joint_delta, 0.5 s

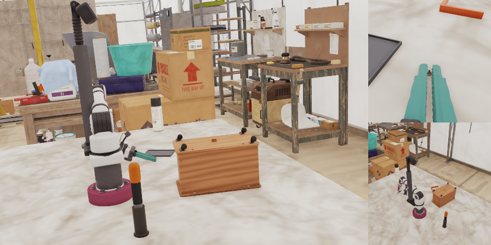R joints -88 71 92 -95 87 -43, 231 348 13, 89 -24 -38, -26 -96 0, 6. Camera -60 -1504 608, 23 95 -22, 96 -25 -8

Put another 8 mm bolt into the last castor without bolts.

R502484510505503496494
